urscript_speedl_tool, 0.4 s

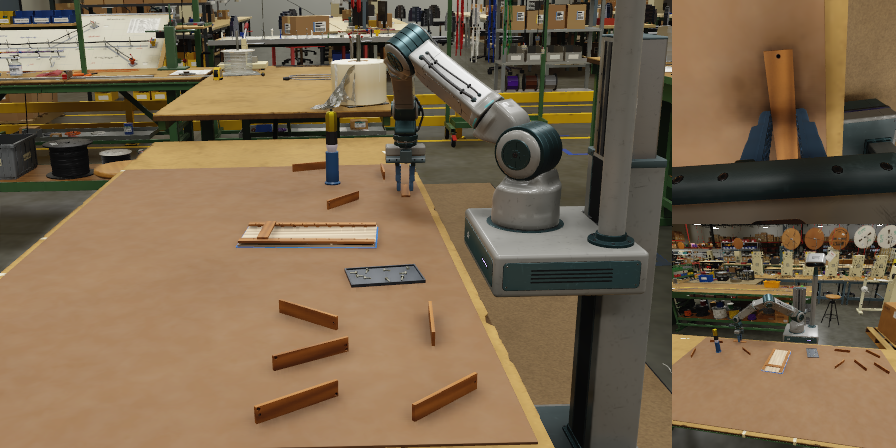R 188 531 2164, 0 100 1, 100 0 -3, 24. Base. Camera 547, -1 28 96, 100 2 0

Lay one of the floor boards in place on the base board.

speedl(in_tool([0.001, 0.000, -0.020, 0.00, 0.00, 0.00]), a=5)
rq_move(207)
set_base([0.000, 0.000, 0.000])
